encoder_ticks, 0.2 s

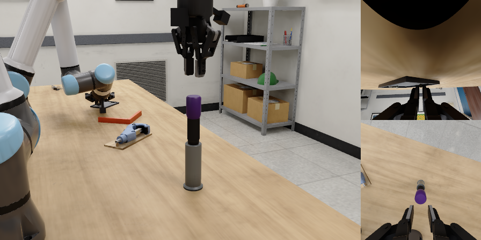R joints -10 -12 109 96 90 -27, 476 -357 1055, 0 0 -100, 30 -96 0, 28. L joints -4 27 147 182 145 -102, 405 508 788, 2 82 -57, -100 5 4, 6. Camera 148 -1066 1163, 37 89 -29, 92 -38 0
1934,1907,3284,3143,3071,1738,28,2003,2354,3723,4115,3696,885,6

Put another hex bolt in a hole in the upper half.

1934,1907,3284,3143,3071,1738,28,2004,2309,3721,4059,3693,886,0
